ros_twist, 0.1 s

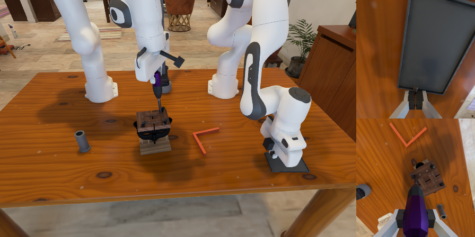R 435 -25 314, -4 7 -100, 92 -40 -6, 32. L 584 431 38, 0 0 -100, 99 13 0, 2. Camera 1118 3 669, -78 6 -63, 7 100 1

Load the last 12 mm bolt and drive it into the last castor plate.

right_twist: {linear: {x: 0.005, y: -0.005, z: 0.035}, angular: {x: 0.00, y: 0.00, z: 0.00}}
right_gripper: {position: 0.024}
left_twist: {linear: {x: 0.001, y: -0.013, z: 0.047}, angular: {x: -0.14, y: 0.08, z: 0.27}}
left_gripper: {position: 0.001}
